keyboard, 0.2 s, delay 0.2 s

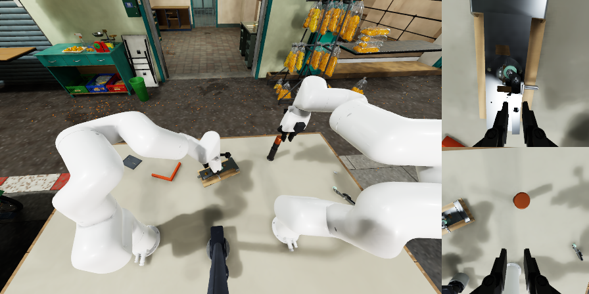R 327 512 510, -1 100 0, 100 1 4, 26. L -42 725 450, 0 100 1, 50 1 -86, 21. Camera 805, 0 76 65, 100 0 0

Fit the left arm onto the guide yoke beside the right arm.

R> d43 s4 q2 L> r27 w1
